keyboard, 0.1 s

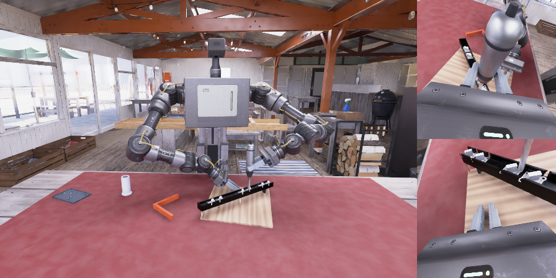R 138 506 1031, 81 58 -12, -15 0 -99, 11. L 180 358 945, -88 47 -3, -3 0 100, 35. Base. Camera 527, 0 24 97, 100 0 0

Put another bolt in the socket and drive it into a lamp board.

L> x35
